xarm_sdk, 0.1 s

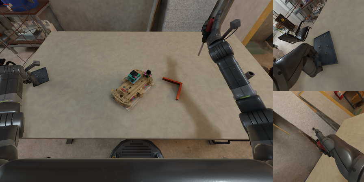R 693 -337 301, 82 57 0, 57 -82 0, 0, tips 66 96 79, 21 43 85, 5 39 80, -11 39 78, -30 56 81. L 520 672 0, 0 0 -100, -63 -77 0, 4, tips 17 -33 106, 18 -61 108, 6 -44 74, -10 -40 66, -21 -39 59. Base. Head 0 55. Camera 91 0 589, 53 0 -85, 0 -100 0
right.set_servo_cartesian([692.7, -337.1, 301.3, 76.0, -89.8, 138.5])
right.set_gripper_position(0)
right.move_thumb(66.2, 95.6, 78.6)
right.move_index(21.2, 43.4, 85.5)
right.move_middle(4.7, 39.5, 80.1)
right.move_ring(-11.3, 39.2, 77.9)
right.move_little(-30.5, 56.0, 80.5)
left.set_servo_cartesian([520.2, 671.8, 0.1, -179.9, -0.2, -39.4])
left.set_gripper_position(36)
left.move_thumb(17.3, -33.3, 105.9)
left.move_index(18.0, -60.9, 107.9)
left.move_middle(6.4, -43.8, 73.8)
left.move_ring(-9.5, -40.4, 65.7)
left.move_little(-21.5, -39.4, 59.2)
base.move(0.0, 0.0, 0.0)
head.move(0.1, 54.9)

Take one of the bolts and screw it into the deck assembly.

right.set_servo_cartesian([692.5, -336.8, 302.0, 131.7, -89.6, 82.8])
right.move_thumb(63.8, 96.1, 79.4)
right.move_index(21.3, 42.8, 81.9)
right.move_middle(4.7, 40.0, 77.7)
right.move_ring(-11.3, 39.1, 76.7)
right.move_little(-30.5, 56.8, 80.9)
left.set_servo_cartesian([519.0, 671.8, -3.1, -179.9, -0.1, -39.4])
left.set_gripper_position(0)
left.move_thumb(18.3, -37.3, 104.9)
left.move_index(19.0, -56.9, 105.9)
left.move_middle(6.4, -43.8, 71.9)
left.move_ring(-9.5, -40.4, 63.6)
left.move_little(-21.4, -39.4, 58.2)
base.move(0.0, -0.1, 0.0)
